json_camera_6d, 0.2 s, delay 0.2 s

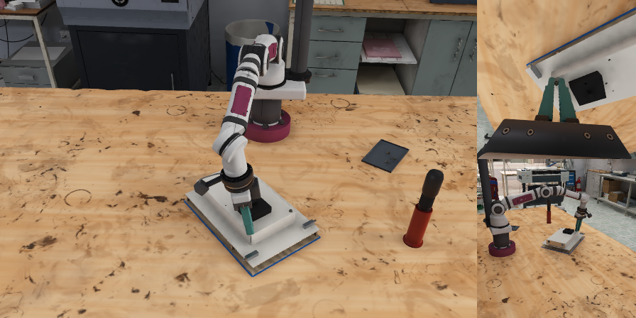R 25 158 1024, 17 77 62, -6 -62 79, 8. Camera 815, 0 -80 -60
{"arm": {"position": [0.025, 0.158, 1.024], "rotation": [-0.983, 0.175, 0.059, -0.062, -0.616, 0.786], "gripper": 0.008}}

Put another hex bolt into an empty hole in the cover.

{"arm": {"position": [0.025, 0.160, 1.026], "rotation": [-0.983, 0.172, 0.057, -0.062, -0.615, 0.786], "gripper": 0.006}}
